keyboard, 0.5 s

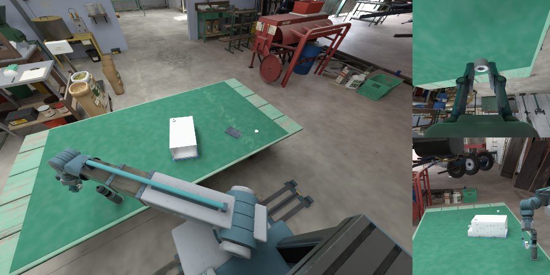R -612 645 247, -44 90 -7, 17 1 -99, 25. Base. Head -28 50. Camera 806, 0 76 65, 100 0 0

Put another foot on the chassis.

> d64 r39 w85 q2 l2 x6
